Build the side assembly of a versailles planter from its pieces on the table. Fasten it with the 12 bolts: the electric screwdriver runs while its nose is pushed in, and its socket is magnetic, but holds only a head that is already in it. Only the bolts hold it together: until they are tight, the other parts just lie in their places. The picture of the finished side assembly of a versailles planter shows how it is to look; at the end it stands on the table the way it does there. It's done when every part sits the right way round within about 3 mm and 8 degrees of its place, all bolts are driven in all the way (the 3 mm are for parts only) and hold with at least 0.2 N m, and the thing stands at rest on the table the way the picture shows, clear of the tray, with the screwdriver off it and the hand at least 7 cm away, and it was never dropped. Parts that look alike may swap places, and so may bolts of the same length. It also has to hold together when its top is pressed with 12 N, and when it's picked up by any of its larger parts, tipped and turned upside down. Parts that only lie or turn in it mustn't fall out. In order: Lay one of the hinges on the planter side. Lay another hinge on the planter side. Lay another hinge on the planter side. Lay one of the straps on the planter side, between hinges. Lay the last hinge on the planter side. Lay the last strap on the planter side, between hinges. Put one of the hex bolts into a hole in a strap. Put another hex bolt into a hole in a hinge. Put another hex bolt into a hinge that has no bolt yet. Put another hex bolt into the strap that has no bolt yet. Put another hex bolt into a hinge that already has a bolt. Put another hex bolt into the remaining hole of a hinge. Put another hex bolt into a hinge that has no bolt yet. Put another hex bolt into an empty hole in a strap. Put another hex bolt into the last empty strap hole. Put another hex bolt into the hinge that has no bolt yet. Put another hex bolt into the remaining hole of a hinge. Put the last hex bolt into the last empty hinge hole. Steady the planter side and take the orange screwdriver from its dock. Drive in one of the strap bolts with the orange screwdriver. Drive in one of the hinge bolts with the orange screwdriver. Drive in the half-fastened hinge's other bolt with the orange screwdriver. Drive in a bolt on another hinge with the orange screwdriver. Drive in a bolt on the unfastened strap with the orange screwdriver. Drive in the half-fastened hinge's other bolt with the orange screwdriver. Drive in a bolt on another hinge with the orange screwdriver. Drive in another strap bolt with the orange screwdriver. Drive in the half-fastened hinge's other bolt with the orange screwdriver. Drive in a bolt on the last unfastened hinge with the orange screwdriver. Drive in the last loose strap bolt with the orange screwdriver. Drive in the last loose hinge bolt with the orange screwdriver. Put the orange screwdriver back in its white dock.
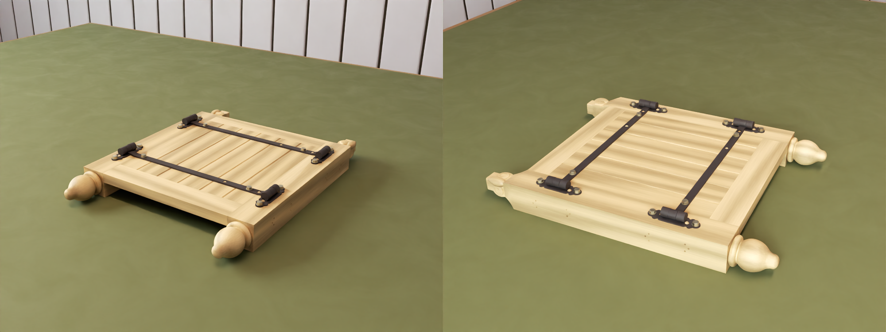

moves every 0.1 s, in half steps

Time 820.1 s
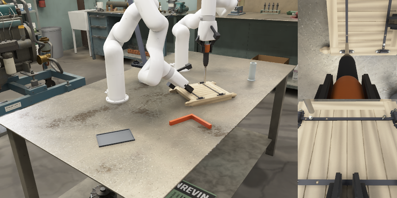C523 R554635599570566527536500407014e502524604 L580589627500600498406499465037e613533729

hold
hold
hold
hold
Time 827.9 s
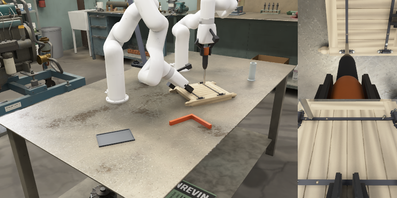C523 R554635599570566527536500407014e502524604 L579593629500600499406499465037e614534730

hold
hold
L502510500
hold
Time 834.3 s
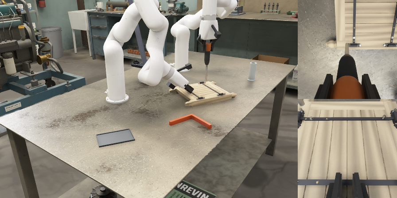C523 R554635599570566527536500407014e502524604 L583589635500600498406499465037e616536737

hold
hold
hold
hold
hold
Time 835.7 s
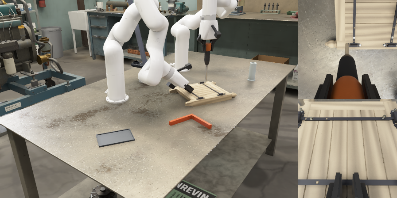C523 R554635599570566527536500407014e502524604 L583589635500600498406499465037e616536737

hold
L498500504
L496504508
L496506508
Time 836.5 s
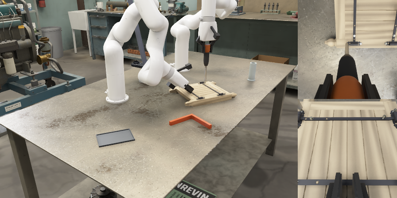C523 R554635599570566527536500407014e502524604 L582591637500600498406499465037e616537739

L500504500
hold
L500504502
L500506502
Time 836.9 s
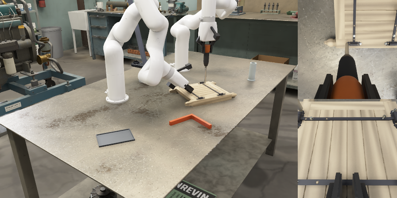C523 R554635599570566527536500407014e502524604 L582591637500600497406499465037e616537739

L498508502
L498508502
L498510502
hold
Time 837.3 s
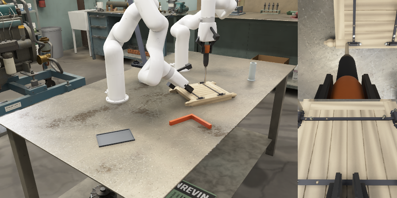C523 R554635599570566527536500407014e502524604 L582592637500600497406499465037e616537739

L500510500
hold
L500510500
L500510500
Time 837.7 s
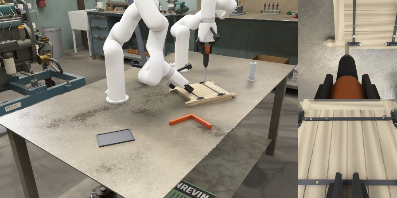C523 R554635599570566527536500407014e502524604 L582592637500600497406499465037e616537739

L500512500
hold
L500510502
L500510502
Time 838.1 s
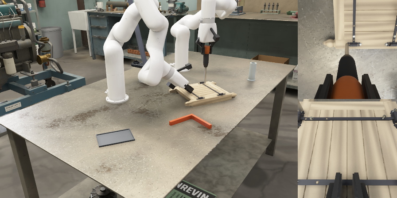C523 R554635599570566527536500407014e502524604 L582593637500600498406499465037e616536738

hold
hold
L500510502
hold
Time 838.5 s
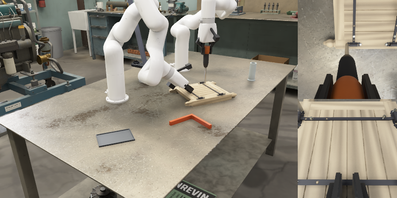C523 R554635599570566527536500407014e502524604 L582593637500600498406499465037e616537739

hold
hold
hold
hold
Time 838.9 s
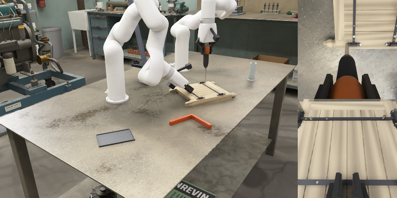C523 R554635599570566527536500407014e502524604 L582593637500600498406499465037e616537739

hold
hold
hold
L500510502
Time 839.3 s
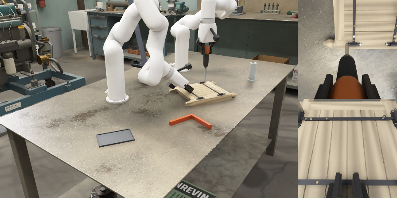C523 R554635599570566527536500407014e502524604 L582593637500600498406499465037e616537739

L500512502
hold
L500514502
hold
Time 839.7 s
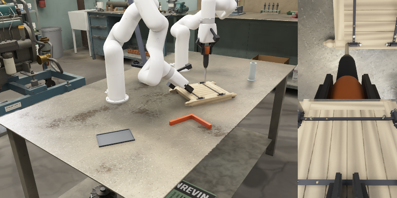C523 R554635599570566527536500407014e502524604 L582594637500600498406499465037e616537739

L500516502
hold
hold
hold
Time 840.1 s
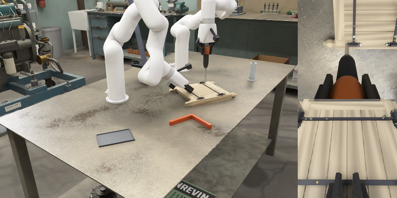C523 R554635599570566527536500407014e502524604 L582594637500600498406499465037e616537739

hold
hold
L500516502
hold
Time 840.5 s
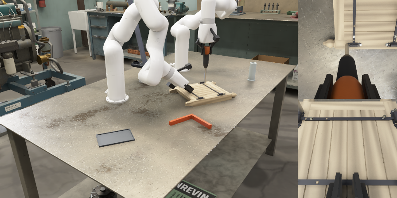C523 R554635599570566527536500407014e502524604 L582594637500600498406499465037e616537739

L500516502
hold
hold
hold
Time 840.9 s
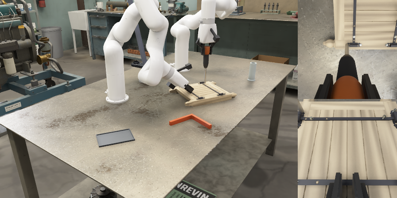C523 R554635599570566527536500407014e502524604 L582594637500600498407499464037e616537738

hold
hold
hold
hold
hold
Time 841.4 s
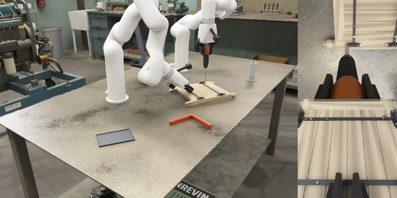C523 R554635599570566527536500407014e502524604 L582594637500600498406499465037e616537738

hold
hold
hold
L500504502
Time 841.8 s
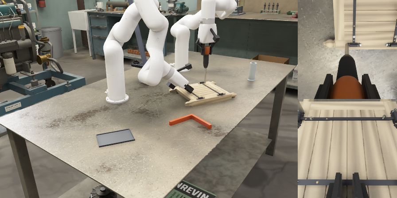C523 R554635599570566527536500407014e502524604 L582594637500600498406499465037e616537738

L498488502
L506472486e500498486
L517466458
L532466427
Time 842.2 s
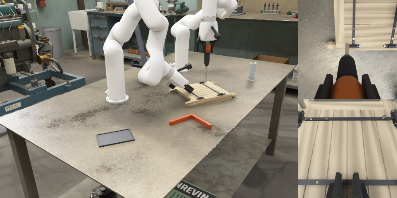C523 R554635599570566527536500407014e502524604 L582590635500600497406499465037e616536735

L536484409
L541492395e488494412
L539498391
L537502397
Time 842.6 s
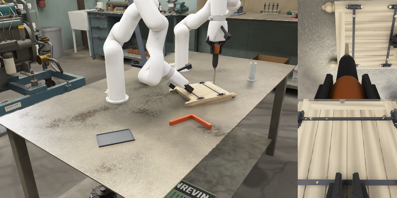C523 R554635599570566527536500407014e502524604 L591588612499600499406499465037e613534717

L536502401
L532502415
L524502433
L517502452
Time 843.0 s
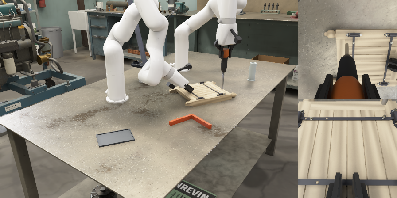C523 R554635599570566527536500407014e502524604 L597588596499600498406499465037e609537701

L511500464
L507500474
L508498484
L504498490
